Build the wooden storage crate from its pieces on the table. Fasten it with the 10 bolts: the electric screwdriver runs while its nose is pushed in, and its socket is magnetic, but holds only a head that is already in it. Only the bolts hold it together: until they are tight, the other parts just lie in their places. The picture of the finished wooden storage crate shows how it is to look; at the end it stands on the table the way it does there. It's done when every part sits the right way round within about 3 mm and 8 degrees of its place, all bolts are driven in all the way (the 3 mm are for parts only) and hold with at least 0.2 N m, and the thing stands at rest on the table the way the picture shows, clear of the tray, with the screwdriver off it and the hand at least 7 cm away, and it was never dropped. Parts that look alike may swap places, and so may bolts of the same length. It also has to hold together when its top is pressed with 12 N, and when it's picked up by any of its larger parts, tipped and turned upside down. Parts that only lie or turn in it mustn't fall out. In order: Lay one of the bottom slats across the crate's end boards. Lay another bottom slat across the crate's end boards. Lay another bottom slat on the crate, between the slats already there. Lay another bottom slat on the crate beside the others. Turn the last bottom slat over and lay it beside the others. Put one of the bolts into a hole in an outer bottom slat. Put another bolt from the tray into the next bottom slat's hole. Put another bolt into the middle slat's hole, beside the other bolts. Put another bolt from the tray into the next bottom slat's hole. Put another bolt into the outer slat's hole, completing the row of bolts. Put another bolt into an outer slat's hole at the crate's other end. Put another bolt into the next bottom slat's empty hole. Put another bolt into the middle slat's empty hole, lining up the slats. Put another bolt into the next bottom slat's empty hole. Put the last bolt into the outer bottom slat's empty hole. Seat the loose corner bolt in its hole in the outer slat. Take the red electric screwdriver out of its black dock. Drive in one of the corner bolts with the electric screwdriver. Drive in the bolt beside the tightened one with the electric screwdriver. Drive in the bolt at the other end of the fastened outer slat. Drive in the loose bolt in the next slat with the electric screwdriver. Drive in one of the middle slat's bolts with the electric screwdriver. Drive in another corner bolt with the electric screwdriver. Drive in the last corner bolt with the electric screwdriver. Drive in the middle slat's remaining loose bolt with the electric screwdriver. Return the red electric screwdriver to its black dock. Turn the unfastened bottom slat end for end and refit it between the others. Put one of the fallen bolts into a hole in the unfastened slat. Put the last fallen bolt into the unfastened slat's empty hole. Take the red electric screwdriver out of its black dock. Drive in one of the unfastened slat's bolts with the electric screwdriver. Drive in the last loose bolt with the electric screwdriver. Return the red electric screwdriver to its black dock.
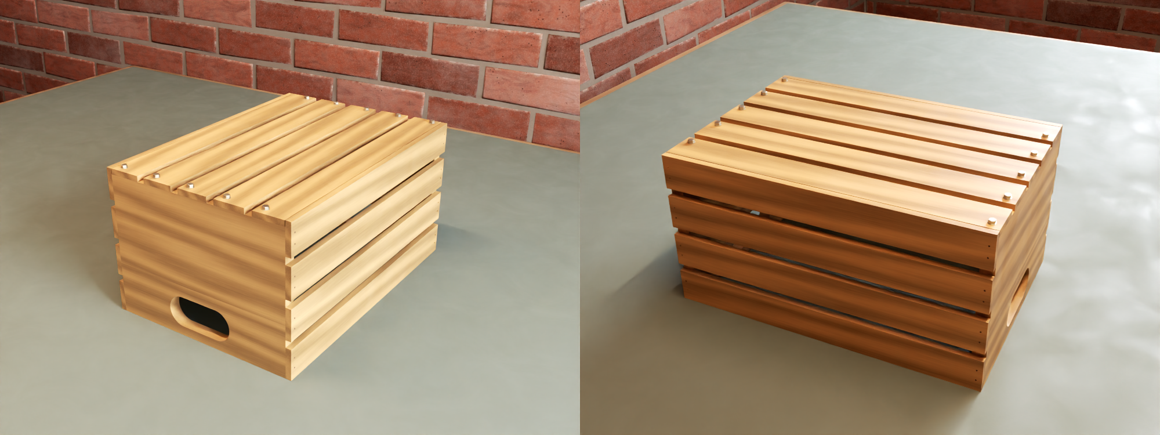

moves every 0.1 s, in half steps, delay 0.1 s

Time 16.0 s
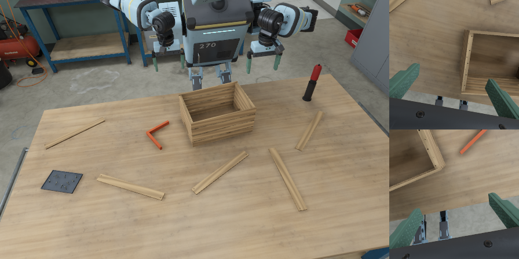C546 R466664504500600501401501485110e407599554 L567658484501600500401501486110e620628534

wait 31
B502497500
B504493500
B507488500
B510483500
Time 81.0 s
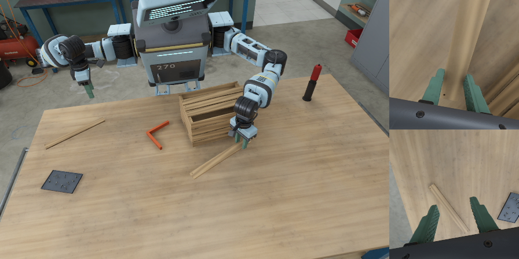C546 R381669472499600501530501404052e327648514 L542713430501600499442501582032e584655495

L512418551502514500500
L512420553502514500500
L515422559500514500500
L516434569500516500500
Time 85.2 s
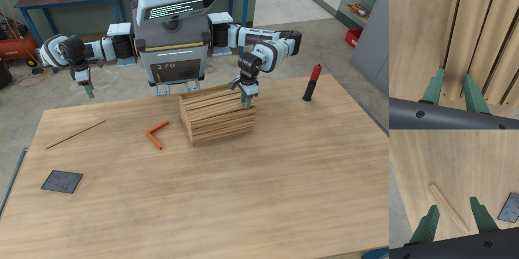C546 R381669472499600501530501404052e327648514 L550692467502600500471501596032e604647521

L500504498
L500504498
hold
hold
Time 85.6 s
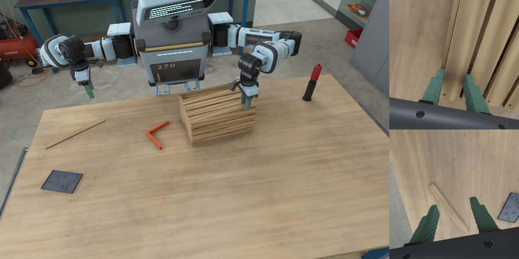C546 R381669472499600501530501404052e327648514 L550693467502600500471501596032e604647520

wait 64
L500500500500500500514
L500500500500500500509
hold
hold
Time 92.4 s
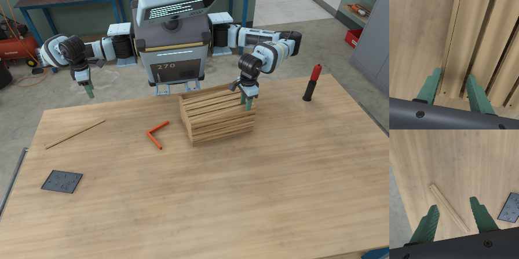C546 R381669472499600501530501404052e327648514 L550693467502600500472501596042e604647520

L500500500500500500510
L500488500
L500472500
L506450501
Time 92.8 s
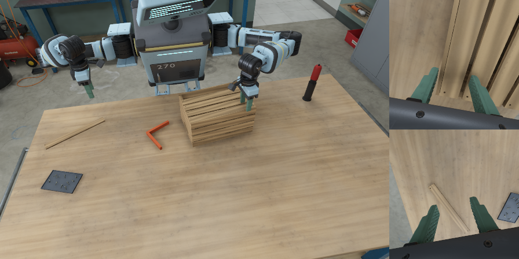C546 R381669472499600501530501404052e327648514 L550692467502600500471501596051e604647520

L512434503
L521428504500500502500
L527428505e504472516
L525442505500500502500
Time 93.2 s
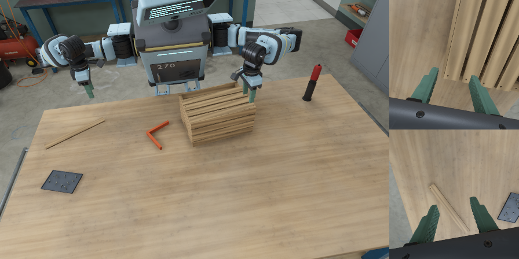C546 R381669472499600501530501404052e327648514 L553679467501600499472501596051e604643521

L519462504
L510480501
hold
hold
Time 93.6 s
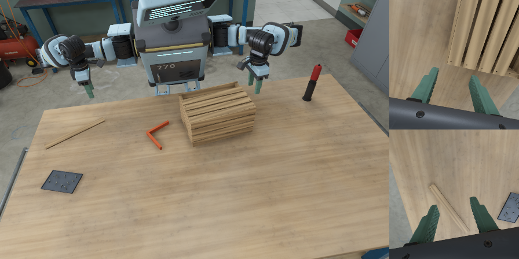C546 R381669472499600501530501404052e327648514 L557670468500600499472501596051e605639524

L500500500
hold
B500499501
B498495502
B496490504
B495485506
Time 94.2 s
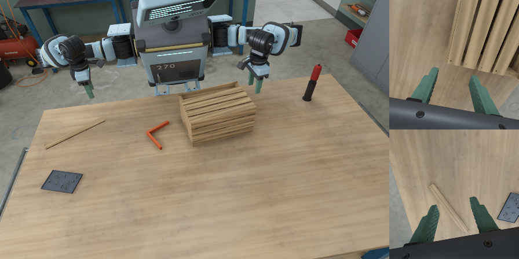C546 R381669472499600501530501405052e326648514 L557670468500600500471501596051e604639524

B494480508
B492475510
B491472512
B490469513
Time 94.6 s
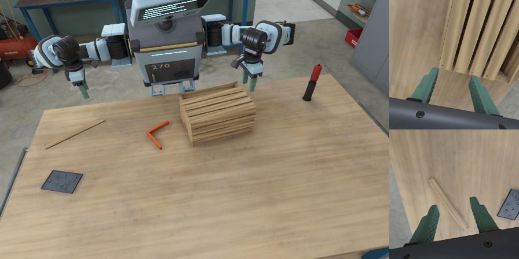C546 R375669472499600501532502405052e319648512 L551670472500600500469501595051e596639529

B489467514
B488465515
B488464515
B489464515
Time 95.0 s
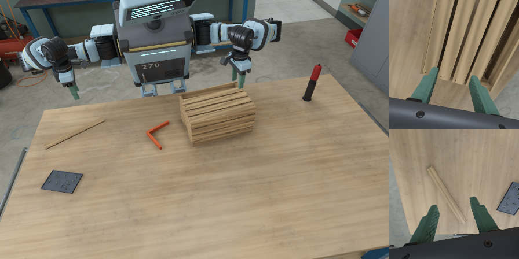C546 R364669470499600501536501407052e306648508 L539670479500600500465501594051e583639537

B489465514
B489466514
B490469513
B491472512
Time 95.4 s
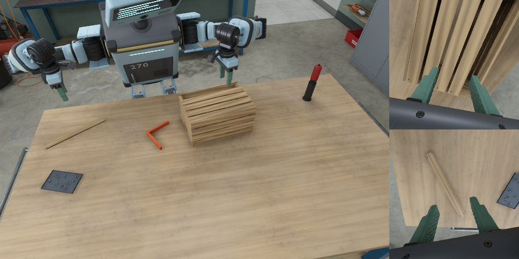C546 R352669469499600501540501409052e293648504 L527669485501600500461501592051e568639545

B492475510
B493479509
B495484507
B496490504
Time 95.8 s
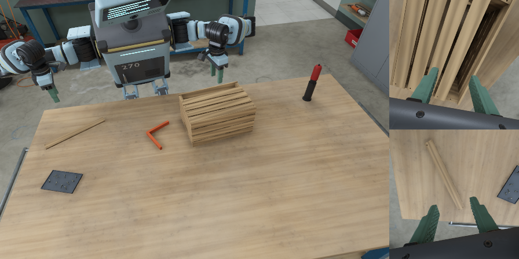C546 R343669467499600501543501410052e283648500 L518669489501600500458501591051e557639551

B498495502
hold
hold
hold
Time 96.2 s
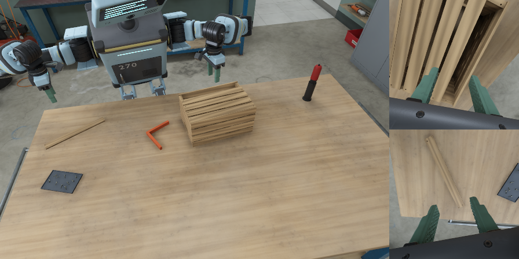C546 R341669467499600501544501410052e281648499 L516669490501600500457501590051e554639552

hold
hold
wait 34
R498502500500500500505
R492518497500498500500
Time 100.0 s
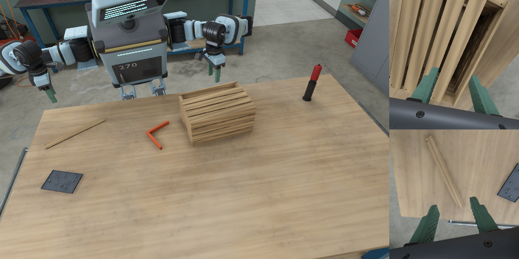C546 R341669467499600501544501410052e281648499 L516669490501600500457501590051e554639552

R481538492500496500500
R470560487500494500497
R462576486500492500500
R458586485500490500500
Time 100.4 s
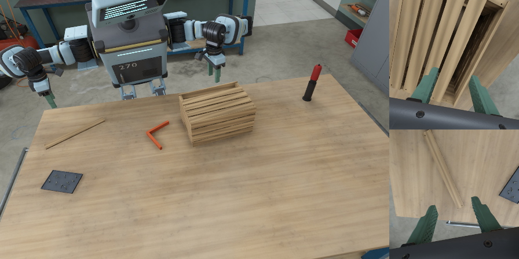C546 R337677465499600501547502412056e278650505 L516669490501600500457501590051e554639552

R456588485500490500500
R456590485498490500500
R456590485498490498500
R456588485500490498500
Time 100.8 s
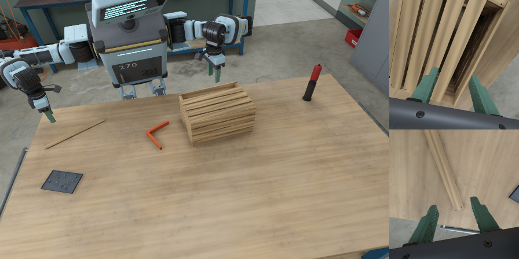C546 R328697462499600502553502415054e274651515 L516669490501600500457501590051e554639552

R458586485500490500500
R464584486498492500500
R471578489498494500500
R483562496
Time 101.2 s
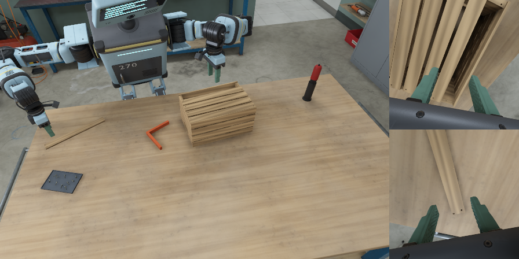C546 R319716458500600501559501419054e273650519 L516669490501600500457501590051e554639552

R496542498500498500500
R500520498
R500506500
hold
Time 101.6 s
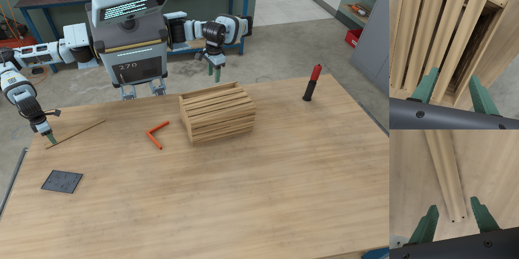C546 R317726458500600501561501421054e273651517 L516669490501600500457501590051e554639552

hold
hold
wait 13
R500502500
R500512498
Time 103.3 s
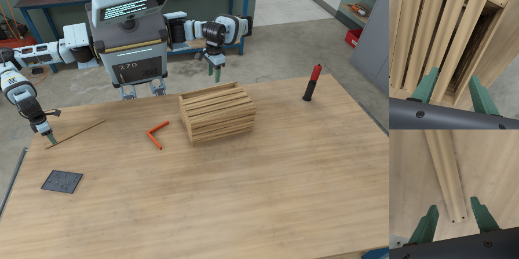C546 R317726458500600501561501421054e273651518 L516669490501600500457501590051e554639552

R498520498
R496522496
R498520496
R498514500
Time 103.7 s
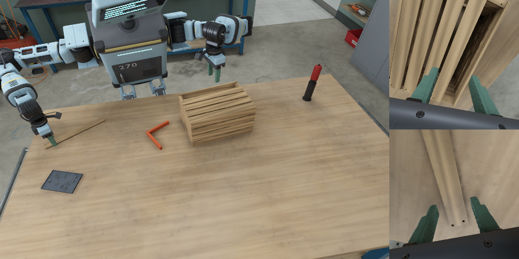C546 R316730457500600501561501421054e274652516 L516669490501600500457501590051e554639552

R500510500
R500506500
R500504500
hold
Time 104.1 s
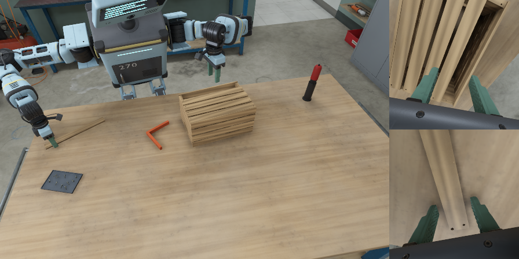C546 R316732457500600501561501421054e274652516 L516669490501600500457501590051e554639552

hold
R500500500500500500460
R500500500500500500460
R500500500500500500460
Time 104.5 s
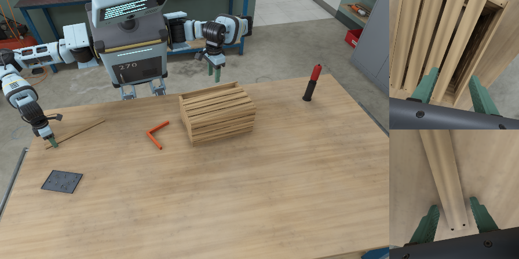C546 R316732457500600501561501421052e274652516 L516669490501600500457501590051e554639552

R500500500500500500463
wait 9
R500494500
R502474500e497504508
R512452501500500496500
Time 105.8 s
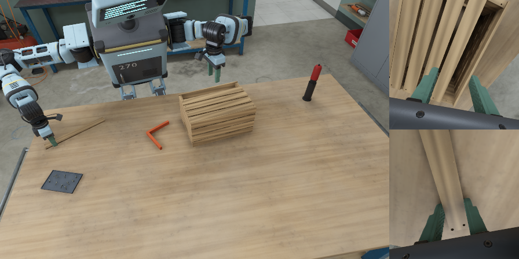C546 R316732457500600501561501421033e274652516 L516669490501600500457501590051e554639552

R540440499503500488500
R570438496505498477500
R594448495508496469500
R606458494508496465500 L498500498498500502505
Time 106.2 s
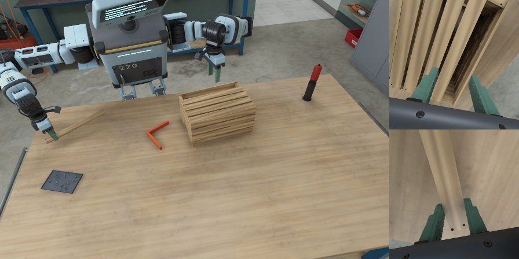C546 R324720457509600503561497421033e274652516 L516669490501600499457501590051e554640552

R610464493508498463500 L485492496493504509500
R612462495508498463500e517504456 L469482494488508518500
R612462495508496463500 L453472491481510526497
R612462495508496463500 L442466489476514533500
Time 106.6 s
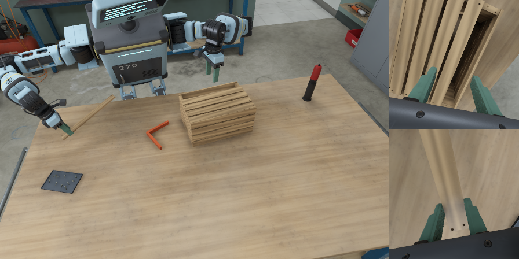C546 R348711456535593509561485422033e277654507 L512667489494600495459502591056e554640553

R610462495508498463500e523508455 L436464485474516537500
R610458495508498463500 L434458486472516537500
R610458493508496463500 L434456488472514537500
R608460493508496463500e532512450 L436456487472514539500
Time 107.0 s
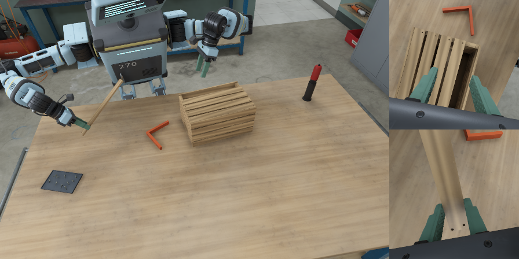C546 R373701455559580516557474422033e282656497 L498659486467592478468511594053e555640557

R608458493508498463500 L436454487470516540500
R606456496506498463500 L434452490472516539500
R606458494508498463500 L435452492472516539500
R606458494508498463500e549524450 L437452491472516539500
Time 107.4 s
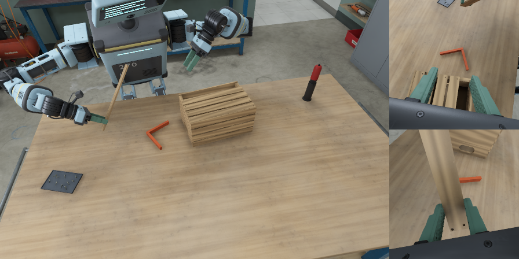C546 R394694454575562521551465422033e291660485 L486650483443575467473522594053e556644559

R606456494508498463500 L439452491472516539500e502516500
R604454496506498463500 L439450493470516540500
R604456494506498463500 L439448493470514538500
R604458492508498463500 L437452493472516537500
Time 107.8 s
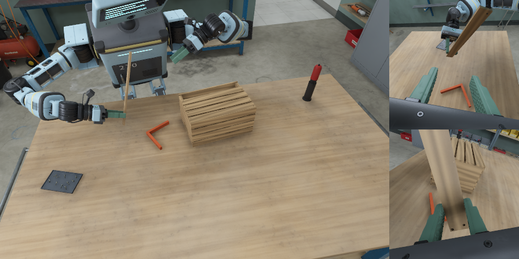C546 R420683452590535526540455420033e303666474 L470638481418543462477536590053e556648558

R598458493508498463500e583570470 L437452493472516539500
R588462494506498467500e583576482 L437454491474514537500
R566472494505498475500 L428464488479512529500
R542482497504500483500 L426476485486508520500
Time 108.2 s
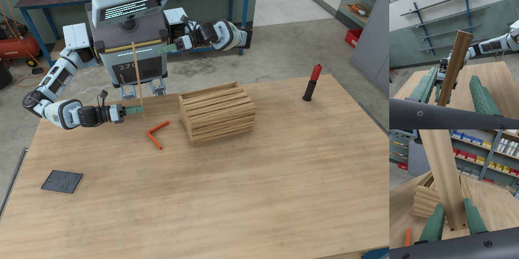C546 R441674451595508530530450418033e321681467 L456627480406510466475547584053e554656550

R518492498e522522501 L440488485493504511500e478498450
L459496491
L481500496
hold
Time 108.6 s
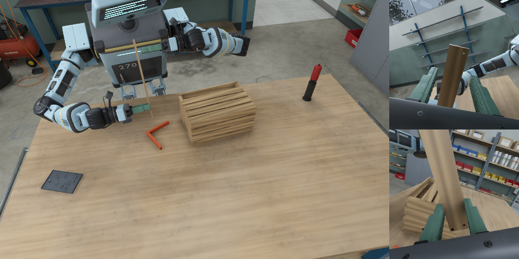C546 R447671450595501530526450418033e327686467 L443624477405500470474550582053e549656538

hold
L500500500
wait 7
L498500498
L489498495
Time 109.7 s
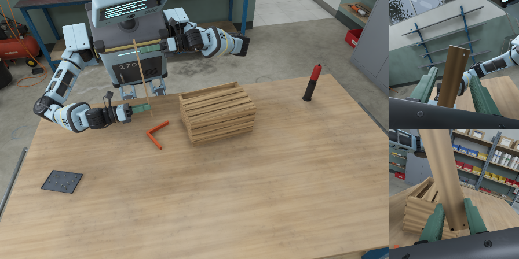C546 R447671450595501530526450418033e327686467 L443624477405500470474550582053e549656538

L481498494500502502500
L485500496
L492500497
L496500498
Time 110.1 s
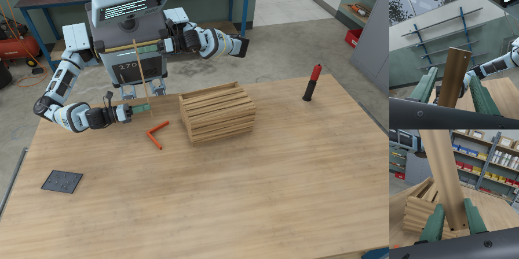C546 R447671450595501530526450418033e327686467 L440624476404499471474550583053e548656535

L496500498
hold
hold
L502500500500498500460
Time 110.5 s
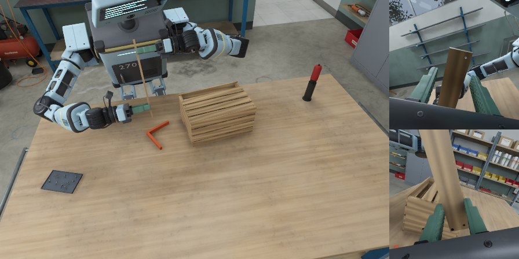C546 R447671450595501530526450418033e327686467 L439624475404499471474550583053e547656534

L502500500500498500460
L500500500500500500460
L498500500500500500466
hold
